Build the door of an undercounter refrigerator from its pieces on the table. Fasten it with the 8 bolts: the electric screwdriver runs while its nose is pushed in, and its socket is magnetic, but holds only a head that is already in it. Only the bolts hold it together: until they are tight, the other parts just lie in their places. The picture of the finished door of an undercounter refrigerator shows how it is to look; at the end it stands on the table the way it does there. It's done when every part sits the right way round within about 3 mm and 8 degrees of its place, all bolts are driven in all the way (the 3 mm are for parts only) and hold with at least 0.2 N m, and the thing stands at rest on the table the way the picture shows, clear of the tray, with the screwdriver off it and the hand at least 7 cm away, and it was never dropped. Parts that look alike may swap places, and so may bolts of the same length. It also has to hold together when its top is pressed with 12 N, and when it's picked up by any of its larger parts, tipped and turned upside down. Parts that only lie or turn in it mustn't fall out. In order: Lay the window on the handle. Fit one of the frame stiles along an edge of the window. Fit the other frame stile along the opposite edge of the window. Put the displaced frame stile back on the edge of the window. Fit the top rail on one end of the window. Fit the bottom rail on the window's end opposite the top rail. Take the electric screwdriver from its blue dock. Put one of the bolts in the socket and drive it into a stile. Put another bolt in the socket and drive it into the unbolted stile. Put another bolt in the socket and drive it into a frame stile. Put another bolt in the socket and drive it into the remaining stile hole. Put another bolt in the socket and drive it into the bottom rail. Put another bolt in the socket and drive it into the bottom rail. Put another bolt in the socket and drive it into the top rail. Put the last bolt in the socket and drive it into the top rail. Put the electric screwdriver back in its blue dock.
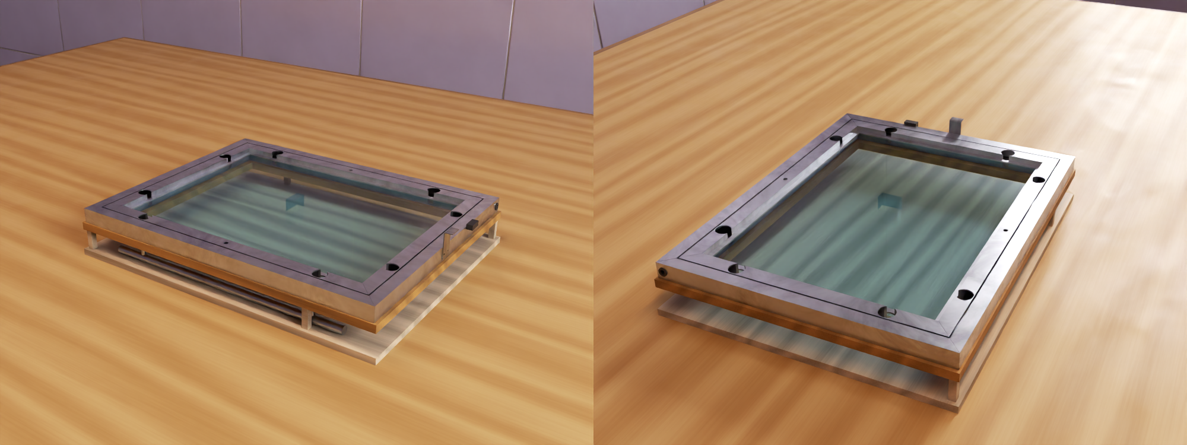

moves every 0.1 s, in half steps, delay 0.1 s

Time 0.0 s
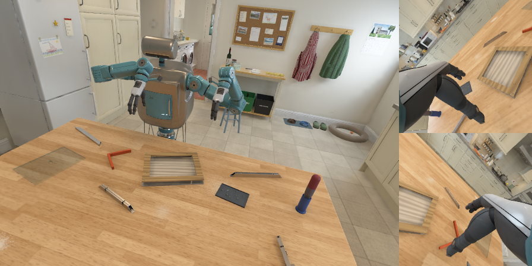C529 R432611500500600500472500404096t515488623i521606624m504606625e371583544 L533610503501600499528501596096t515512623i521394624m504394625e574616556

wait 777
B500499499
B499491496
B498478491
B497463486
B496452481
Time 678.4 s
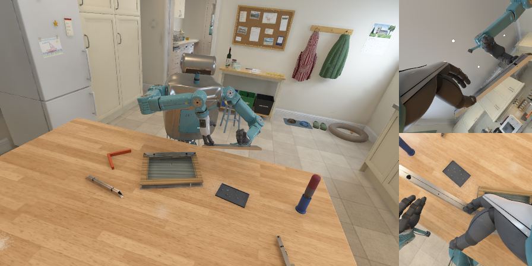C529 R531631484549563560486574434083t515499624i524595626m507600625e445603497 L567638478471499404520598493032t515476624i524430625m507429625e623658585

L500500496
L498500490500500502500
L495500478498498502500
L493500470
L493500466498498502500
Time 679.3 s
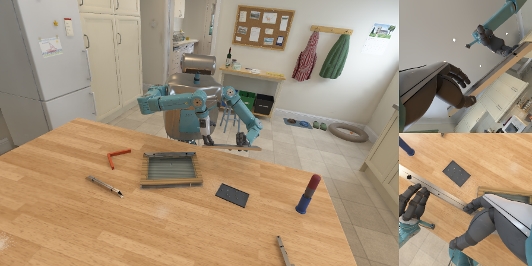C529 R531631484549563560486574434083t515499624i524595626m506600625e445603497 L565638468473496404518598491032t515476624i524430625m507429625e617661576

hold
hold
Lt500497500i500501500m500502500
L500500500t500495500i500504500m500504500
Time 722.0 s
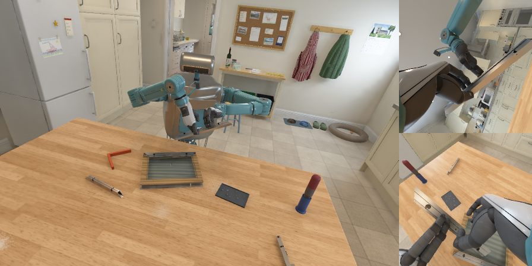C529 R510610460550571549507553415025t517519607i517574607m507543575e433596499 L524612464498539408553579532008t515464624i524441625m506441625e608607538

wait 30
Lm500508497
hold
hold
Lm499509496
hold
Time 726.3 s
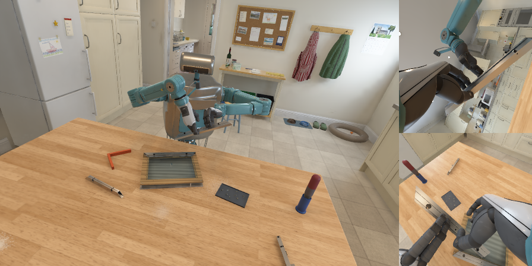C529 R510610460550571549507553415025t517519607i517574607m507543575e433596499 L524612464498539408553579532008t515464624i524441625m506441625e608607538

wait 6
R503506504498500500500
R507512507
R512518512498500502500
R517524518
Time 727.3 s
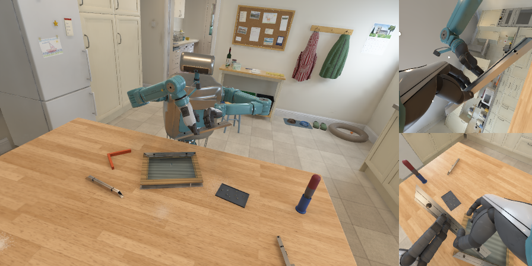C529 R511612461550572548507552415025t517519607i517574607m507543575e432597499 L524612464498539408553579532008t515464624i524441625m506441625e608607538

R519528519498498502500
R517526520498498502500 Lm499510496
R514520516
R510516511
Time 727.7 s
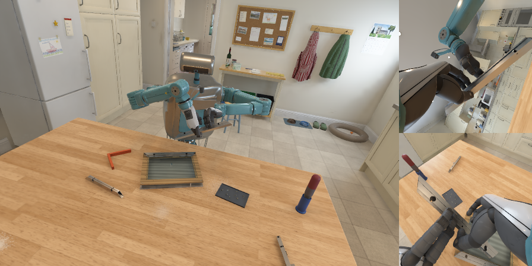C529 R515617465548573548507551414025t517519607i517574607m507543575e432599499 L524612464498539408553579532008t515464624i524441625m506441625e608607538

R505510505 Lm500509496
R502504502
hold
Rt500503500i500497501 Li498509497
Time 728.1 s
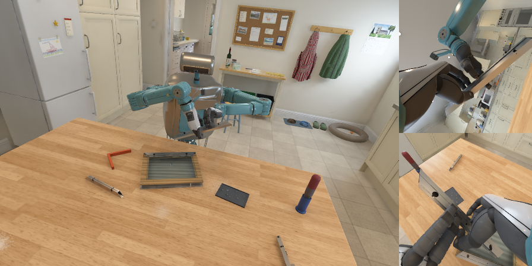C529 R516618466548573548507551414025t517519607i517574607m507543575e432600498 L524612464498539408553579532008t515464624i524441625m506441625e608607538

Rt500505500i500495501
Ri500495500
Ri500495500
Ri501495500
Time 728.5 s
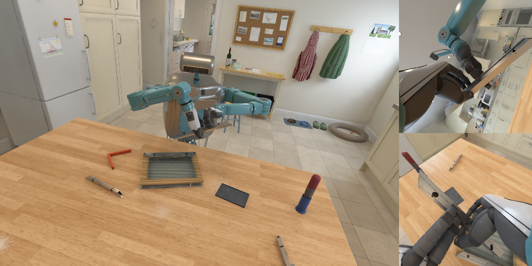C529 R516618466548573548507551414017t517524607i517568608m507543575e432600498 L524612464498539408553579532008t515464624i524441625m506441625e608607538

Rt501502500i501495500
Rt501503500i501495500
Ri500495500
Rt499501499i500497499m500500499
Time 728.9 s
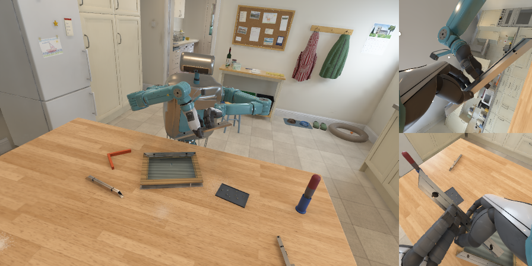C529 R516618466548573548507551414014t517525607i518565609m507543575e432600498 L524612464498539408553579532008t515464624i524441625m506441625e608607538

Rt500505497i501494496m500500497
Rt500509496i502491494
Rm500500497
Rt501508498i502491496m500500497
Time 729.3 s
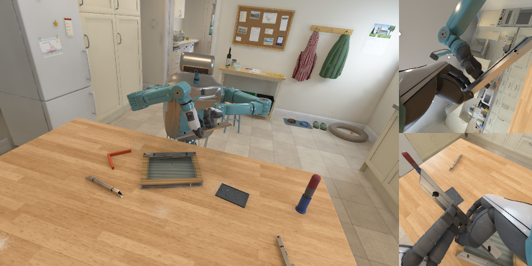C529 R516618466549573548507551414011t517527606i518564607m507543572e432600498 L524612464498539408553578532008t515464624i524441625m506441625e608607538

Rt501508497i502490496m500500497
Rt501509497m500500497
Ri501489495m500500497
Rm500500497 L500498500
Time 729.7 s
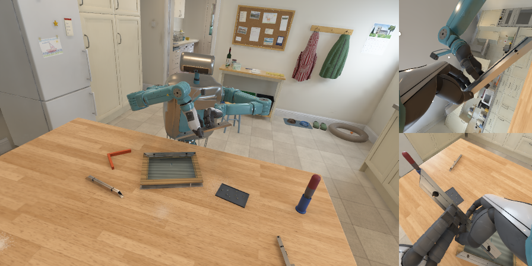C529 R516618466549573548507551414011t518528606i518564608m507543568e432600498 L524612464498539408553579532008t515464624i523442625m506441625e608608538

Rm500500497
Rm500500497
Lm499510495
Rm500501498
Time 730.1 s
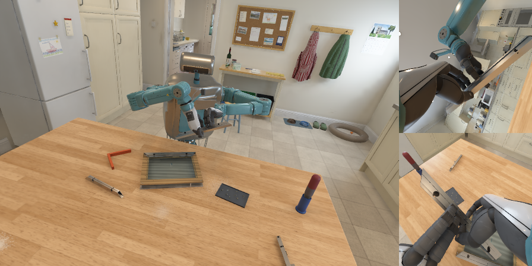C529 R516618466549573548507551414011t518528607i518564608m507544564e432600498 L524612464498539408553579532008t515465624i523442625m506441625e608607538

hold
Rm500501499 Lm500509496
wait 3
Lt502481493i499507497m499508496
Lt501491498i500503499m500504499
Lt500501500i500499500m500499500
hold
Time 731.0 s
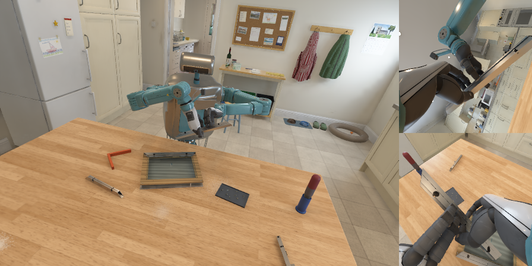C529 R516618466549573548507551414011t518528607i518564608m507545563e432600498 L524612464498539408553579532009t515466625i524442625m506441625e608607538

Lt500501499i500498500m500498499
Lt500501499i500497500m500497500
Lt500502499i500496500m500496500
Lt500508500i500491501m500492501
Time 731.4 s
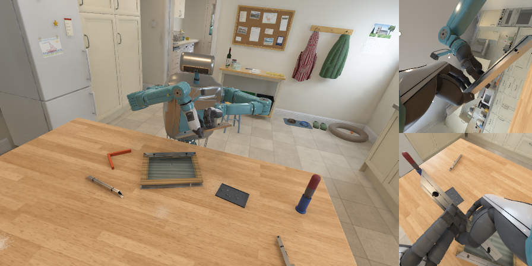C529 R516618466549573548507551414010t518528607i518563608m507545563e432600498 L524612464498539408553579532015t515469624i524439625m506438625e608607538

Lt500509500m500493500
Lt500507500
Lt500502500i500498500
hold
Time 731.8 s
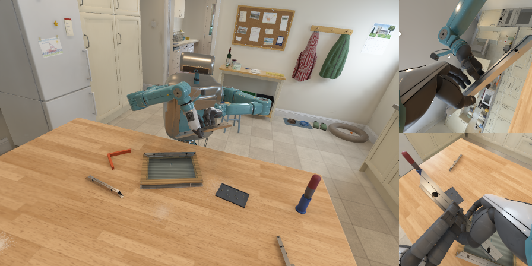C529 R516618466548573548507551414010t518529607i518563608m507545563e432600498 L524612464498539408553579532031t515477624i524431626m506431625e608607538

Lt501499500
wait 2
L500500502t500499500
L501498506
L500492516e503488504
L500488526
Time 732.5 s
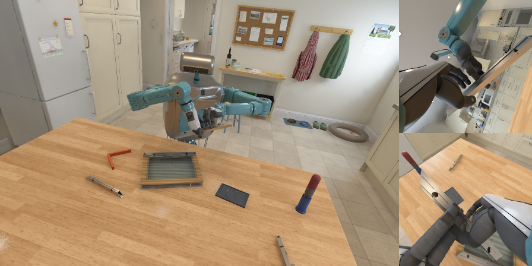C529 R516618466548573548507551414010t518529607i518563608m507545563e432600498 L524612465498539408553579532030t515476624i524431626m506431625e608606539

L499484535
L500482540
L501484536
L502488528e505484505
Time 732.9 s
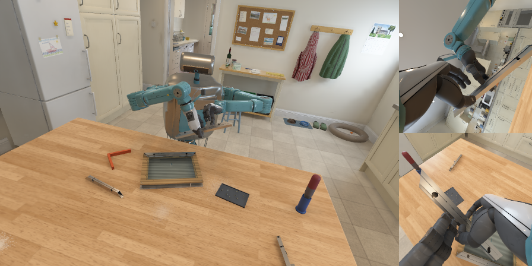C529 R516618466548573548507551414010t518529607i518563608m507545563e432600498 L524608474498539408553579532030t515475624i524431626m506431625e610604540

Re498494500 L502492516
R500500500
hold
hold
